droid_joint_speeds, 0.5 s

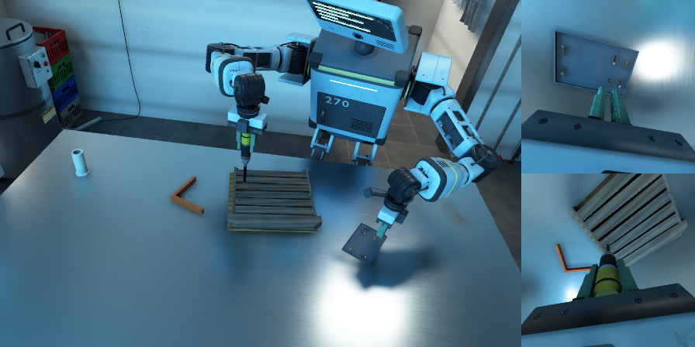R joints 130 42 -89 88 98 -98 47, 561 -248 240, -1 0 -100, 0 100 0, 32. L joints 95 40 -71 93 74 -92 124, 543 225 49, -1 -4 -100, -97 25 0, 11. Torso joints 380. Base. Camera 1493 109 937, -74 -24 -63, -36 93 7

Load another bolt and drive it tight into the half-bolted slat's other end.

[-0.05, 0.06, -0.05, -0.05, -0.04, 0.07, -0.12, 0.87, -0.02, -0.01, -0.03, -0.03, -0.05, 0.01, -0.02, 0.90, 0.003, 0.000, 0.000, 0.000]
